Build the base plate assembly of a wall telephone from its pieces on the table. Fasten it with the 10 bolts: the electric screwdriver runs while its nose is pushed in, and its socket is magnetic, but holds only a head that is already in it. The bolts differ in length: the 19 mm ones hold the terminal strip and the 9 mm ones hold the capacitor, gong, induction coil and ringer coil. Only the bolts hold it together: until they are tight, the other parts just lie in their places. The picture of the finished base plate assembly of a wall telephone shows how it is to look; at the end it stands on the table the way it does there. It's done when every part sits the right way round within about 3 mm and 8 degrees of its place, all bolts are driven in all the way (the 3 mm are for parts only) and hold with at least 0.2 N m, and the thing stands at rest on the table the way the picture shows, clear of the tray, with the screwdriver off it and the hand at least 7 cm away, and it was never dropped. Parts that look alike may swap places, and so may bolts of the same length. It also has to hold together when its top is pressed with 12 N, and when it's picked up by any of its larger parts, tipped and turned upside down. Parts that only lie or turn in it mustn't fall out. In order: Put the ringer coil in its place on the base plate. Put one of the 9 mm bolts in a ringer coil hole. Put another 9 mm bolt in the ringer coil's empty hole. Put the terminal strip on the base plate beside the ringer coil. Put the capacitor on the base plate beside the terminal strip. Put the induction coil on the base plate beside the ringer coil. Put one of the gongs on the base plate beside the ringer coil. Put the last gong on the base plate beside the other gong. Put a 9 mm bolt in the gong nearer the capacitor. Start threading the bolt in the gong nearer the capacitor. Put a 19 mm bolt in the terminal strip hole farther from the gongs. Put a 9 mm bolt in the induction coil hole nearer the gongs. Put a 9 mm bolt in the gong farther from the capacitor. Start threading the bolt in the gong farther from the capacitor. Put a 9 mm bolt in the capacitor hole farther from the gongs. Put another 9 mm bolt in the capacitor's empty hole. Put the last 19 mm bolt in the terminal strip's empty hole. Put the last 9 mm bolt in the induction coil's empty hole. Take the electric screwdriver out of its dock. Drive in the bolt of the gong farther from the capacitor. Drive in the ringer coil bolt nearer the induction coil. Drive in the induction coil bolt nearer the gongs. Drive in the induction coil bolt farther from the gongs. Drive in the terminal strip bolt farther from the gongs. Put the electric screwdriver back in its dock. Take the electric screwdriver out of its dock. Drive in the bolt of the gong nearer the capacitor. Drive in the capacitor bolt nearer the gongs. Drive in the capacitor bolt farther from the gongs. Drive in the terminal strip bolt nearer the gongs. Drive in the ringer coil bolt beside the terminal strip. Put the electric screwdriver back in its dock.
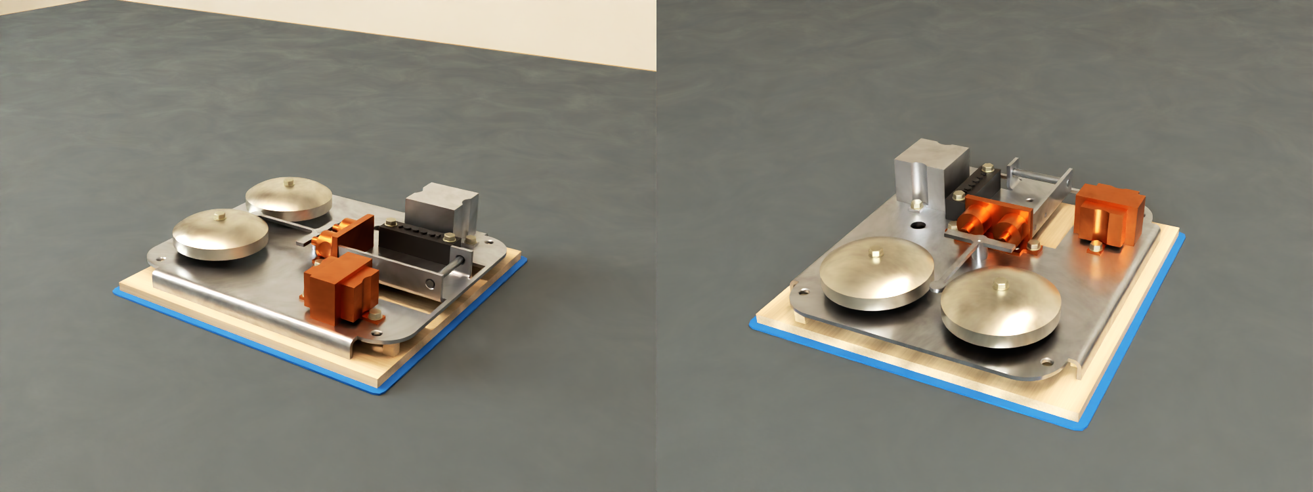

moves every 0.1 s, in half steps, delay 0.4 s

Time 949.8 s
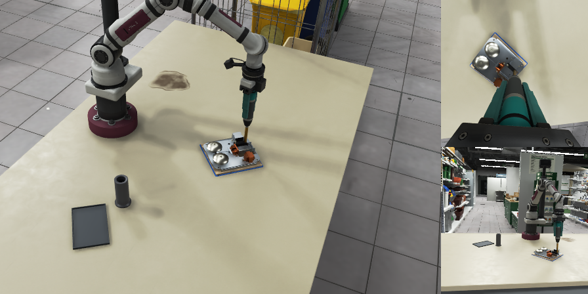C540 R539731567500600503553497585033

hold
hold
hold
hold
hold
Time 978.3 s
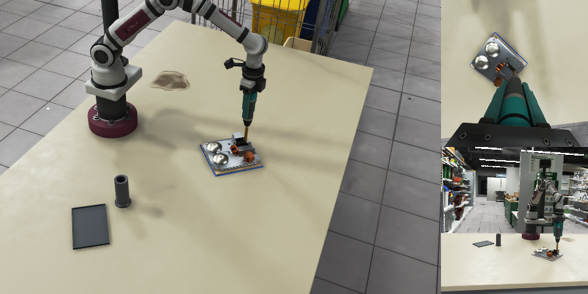C540 R539731567501600503553497585033

hold
hold
hold
hold
hold
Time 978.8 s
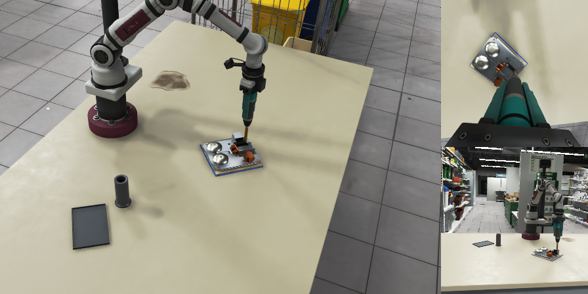C540 R539731567501600503553497585033

hold
hold
hold
hold
hold
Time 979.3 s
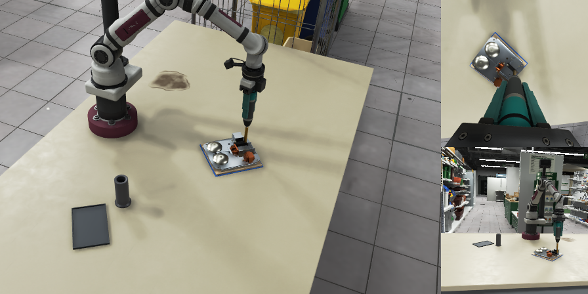C540 R539731567501600503553497585033

hold
hold
hold
hold
hold
